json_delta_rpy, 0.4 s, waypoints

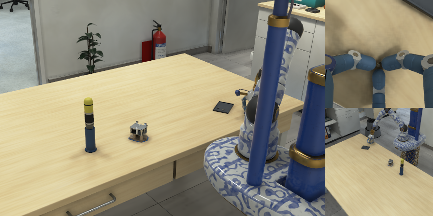R 408 -354 4, 33 -4 -94, 37 -92 17, 11, tips 0 -13 132, 11 6 132, -12 7 132. Base. Camera -750 1092 884, 71 -56 -43, -61 -79 3

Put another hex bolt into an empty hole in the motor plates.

{"arm": {"position": {"x": -0.1, "y": -0.1, "z": -1.8}, "rotation": {"roll": -0.1, "pitch": 0.0, "yaw": 0.1}, "grip": 0.04, "thumb": {"thumb_x": 0.0, "thumb_y": 3.6, "thumb_z": 1.0}, "index": {"index_x": -3.3, "index_y": -1.8, "index_z": 0.8}, "middle": {"middle_x": 3.3, "middle_y": -1.4, "middle_z": 0.7}}, "base": {"forward": 0.0, "left": -0.1, "turn_left": 0.0}}
